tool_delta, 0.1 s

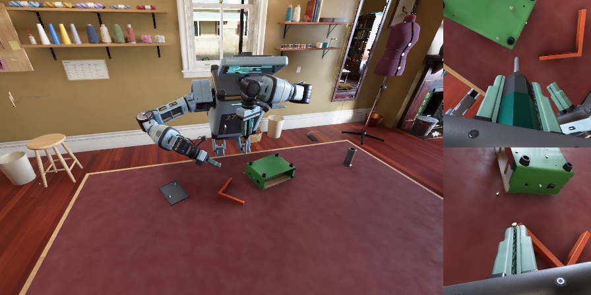R -19 592 828, 83 56 3, 34 -47 -81, 2. L 120 415 853, 0 100 1, -74 1 -67, 31. Base. Camera 688, 0 51 86, 100 0 0

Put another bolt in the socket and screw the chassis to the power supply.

R544501530488526534502 L480507494500500500484 B500500500
